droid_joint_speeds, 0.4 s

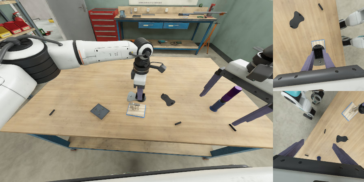R joints 114 81 -94 128 -75 103 -61, 319 -339 268, 0 0 -100, 94 33 0, 128. L joints 96 1 -99 72 -81 84 -33, 475 -50 173, 0 0 -100, -97 24 0, 36. Torso joints 367. Base. Head -4 48. Camera 149 -5 574, 67 -5 -74, -7 -100 0

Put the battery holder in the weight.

[0.00, 0.00, 0.00, 0.00, 0.00, 0.00, 0.00, 0.00, -0.04, 0.00, -0.02, 0.01, -0.03, -0.03, 0.01, 0.77, 0.000, 0.000, 0.000, 0.000, 0.00, 0.00]
